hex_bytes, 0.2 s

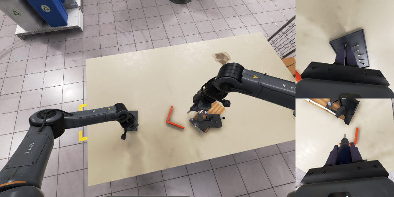R 267 642 204, -1 100 0, -18 0 -98, 35. L -108 878 135, 3 100 4, -86 0 51, 10. Base. Head 0 69. Camera 894, 0 93 36, 100 0 0

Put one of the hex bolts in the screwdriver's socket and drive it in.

800800800800800800FFF7FB8037FB800800800ED4800800800800800
